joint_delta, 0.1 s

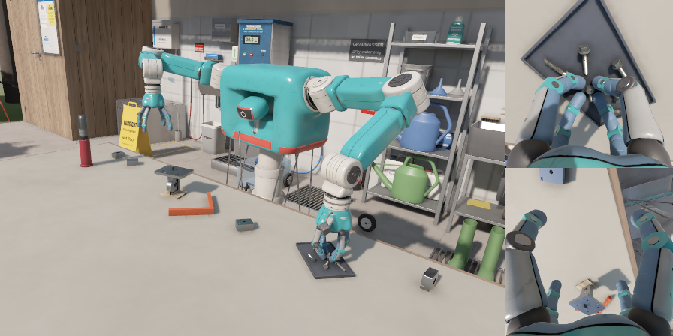R joints 87 72 -76 122 99 -84 -53, 393 -250 177, -1 1 -100, -51 86 1, 120, tips 0 -67 123, 67 0 124, 0 67 123, -67 0 123. L joints 58 95 -87 93 -80 56 -16, 375 575 16, 0 0 -100, 91 -41 0, 17, tips 0 15 123, 15 0 123, 0 -15 123, -15 0 123. Torso joints 385. Base. Camera 1041 986 470, -66 -69 -31, -73 68 6

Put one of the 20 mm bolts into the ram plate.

R500500500500500500500499t500501500m500500500r499500500 L500495500500497500520501t500500500i501500500m500499500r500500501 B500500500
